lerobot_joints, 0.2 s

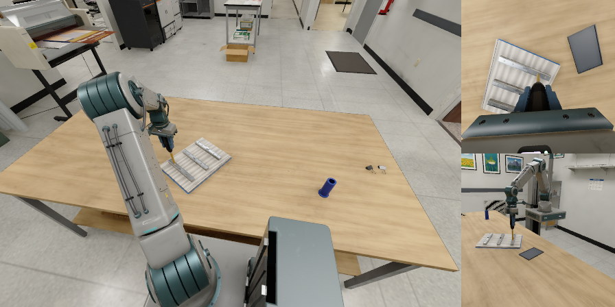R joints 50 43 -17 87 15 53 23, 340 -499 169, 0 3 -100, 100 -8 -1, 29. Torso joints 534. Base. Head -80 47. Camera -62 71 785, 12 -67 -73, -98 -17 0
{"j1.pos": 49.9, "j2.pos": 42.8, "j3.pos": -16.8, "j4.pos": 87.1, "j5.pos": 14.7, "j6.pos": 53.4, "j7.pos": 23.0, "grip.pos": 27, "t1.pos": 533.7, "forward.pos": 0.0, "left.pos": 0.0, "turn_left.pos": 0.0, "pan.pos": -80.0, "tilt.pos": 46.8}

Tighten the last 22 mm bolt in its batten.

{"j1.pos": 51.5, "j2.pos": 42.4, "j3.pos": -14.5, "j4.pos": 87.4, "j5.pos": 13.0, "j6.pos": 53.0, "j7.pos": 14.9, "grip.pos": 18, "t1.pos": 533.7, "forward.pos": -0.1, "left.pos": -0.2, "turn_left.pos": 0.0, "pan.pos": -79.9, "tilt.pos": 46.8}
